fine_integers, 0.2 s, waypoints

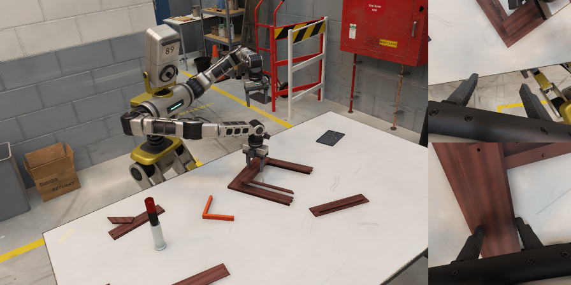R 488 75 45, -5 -4 -100, 100 6 -6, 57. L 399 271 282, 0 0 -100, -71 -71 0, 76. Base. Camera 1241 -1120 982, -56 68 -49, 80 58 -11
48832,7489,4528,-21385,-22848,1077,5727,39913,27112,28198,28994,-12053,8,7600,0,0,0

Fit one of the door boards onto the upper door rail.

48930,7472,4228,-21390,-22854,1061,4727,39898,27111,28198,28994,-12053,9,7600,0,0,0
